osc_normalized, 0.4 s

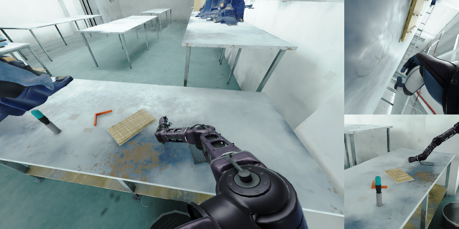R 597 -350 67, 20 -90 -40, 97 24 -5, 6, tips 15 26 90, 15 52 92, 5 36 62, -8 33 55, -18 33 50. Base. Head -34 44. Camera 115 -55 693, 59 -40 -70, -56 -83 -1

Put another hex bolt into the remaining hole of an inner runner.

[0.015, 0.027, 0.000, -0.005, 0.003, 0.000, 0.86, 0.000, 0.000, 0.000, 0.000, 0.000, 0.000, 0.000, 0.000, 0.000, 0.000, 0.000, 0.000, 0.000, 0.000, 0.000, -0.143, -0.150, -0.083, 0.000, 0.000]
